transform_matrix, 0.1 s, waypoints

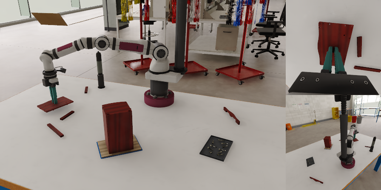R 302 -484 52, 0 0 -100, 33 94 0, 7. Camera 1274 463 649, -83 -37 -41, -40 92 -2
matrix: -0.944 0.331 0.001 0.302 0.331 0.944 -0.002 -0.484 -0.001 -0.001 -1.000 0.052; gripper: 0.007

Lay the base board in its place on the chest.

matrix: -0.947 0.322 -0.003 0.307 0.322 0.947 -0.001 -0.471 0.002 -0.002 -1.000 0.072; gripper: 0.000
